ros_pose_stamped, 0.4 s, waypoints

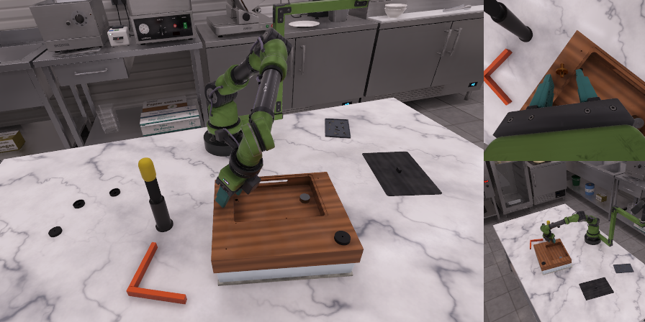R 422 -63 121, -35 -25 -90, -59 81 0, 44. Camera 941 -127 592, -80 16 -58, 23 97 -5
pose: {position: {x: 0.4223, y: -0.0630, z: 0.1211}, orientation: {x: 0.303, y: -0.927, z: 0.069, w: 0.210}}
gripper: {position: 0.0445}

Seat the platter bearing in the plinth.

pose: {position: {x: 0.4244, y: -0.0623, z: 0.1183}, orientation: {x: 0.297, y: -0.910, z: 0.090, w: 0.274}}
